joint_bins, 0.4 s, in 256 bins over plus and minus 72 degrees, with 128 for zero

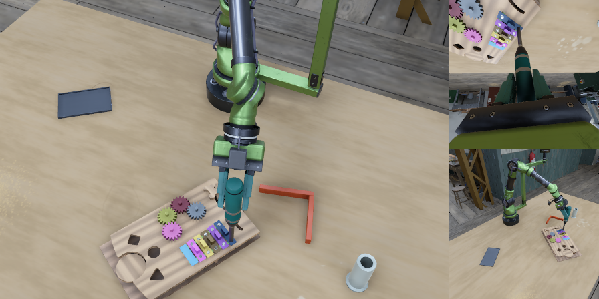R joints -12 13 16 111 -34 26 24, 456 194 189, 58 16 -80, -30 95 -3, 36. Camera 936 397 993, -57 -26 -78, -42 91 0

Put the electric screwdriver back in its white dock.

114 129 121 124 109 139 141 1
